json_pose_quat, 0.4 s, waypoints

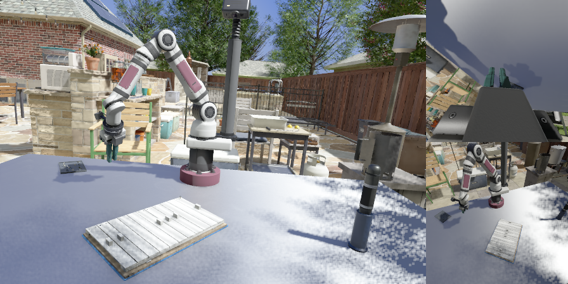R 89 -340 90, -42 -20 -88, 75 -62 -21, 11. Camera 1064 57 396, -98 -1 -21, -3 100 7
{"arm": {"position": [0.089, -0.340, 0.090], "rotation": [0.002, -0.868, -0.434, 0.241], "gripper": 0.011}}

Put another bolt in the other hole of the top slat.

{"arm": {"position": [0.016, -0.472, 0.069], "rotation": [-0.060, -0.871, -0.275, 0.403]}}
